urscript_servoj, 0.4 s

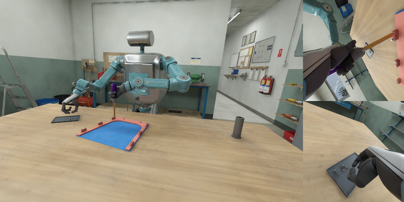R joints 41 25 -29 90 15 -70 58, 626 -226 32, 14 26 -96, 91 -42 2, 0, tips 17 37 106, 19 57 108, 6 44 74. L joints 68 40 -77 111 42 -22 -55, 549 8 159, 87 -32 -38, 36 93 6, 0, tips 65 -96 78, 21 -29 75, 5 -27 62. Torso joints 250. Base. Camera 1187 598 353, -89 -40 -24, -42 91 4
servoj([0.7143, 0.4401, -0.5117, 1.5633, 0.2626, -1.2166, 1.0200]) # right
rq_move(255) # right
set_thumb([0.017, 0.037, 0.106]) # right
set_index([0.019, 0.057, 0.108]) # right
set_middle([0.006, 0.044, 0.074]) # right
servoj([1.1851, 0.7013, -1.3454, 1.9460, 0.7382, -0.3839, -0.9646]) # left
rq_move(255) # left
set_thumb([0.065, -0.096, 0.078]) # left
set_index([0.021, -0.029, 0.075]) # left
set_middle([0.005, -0.027, 0.062]) # left
set_torso([0.250])
set_base([0.000, 0.000, 0.0000])

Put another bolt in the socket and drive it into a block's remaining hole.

servoj([0.7160, 0.4392, -0.5121, 1.5609, 0.2628, -1.2166, 1.0193]) # right
set_thumb([0.017, 0.037, 0.107]) # right
set_index([0.018, 0.057, 0.108]) # right
set_middle([0.006, 0.043, 0.074]) # right
servoj([1.1765, 0.7002, -1.3499, 1.9314, 0.7295, -0.3701, -0.9725]) # left
rq_move(254) # left
set_thumb([0.065, -0.095, 0.080]) # left
set_index([0.022, -0.030, 0.067]) # left
set_middle([0.006, -0.032, 0.057]) # left
set_base([0.000, 0.000, 0.0001])
